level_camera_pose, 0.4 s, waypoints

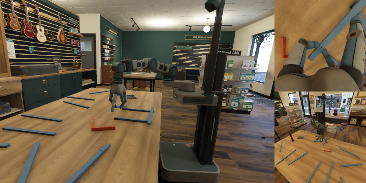R -123 314 959, 0 100 0, 99 0 -17, 18, tips 0 -18 158, 112 0 148, 0 19 158, -113 0 147. Base. Camera 398, 1 21 98, 100 -4 0
R469579490500600500599500483018t500500500i500500500m500500500r500500500 B500500500

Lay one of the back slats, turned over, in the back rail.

R471564496500600500598500482003t500503498m500494498r502500502
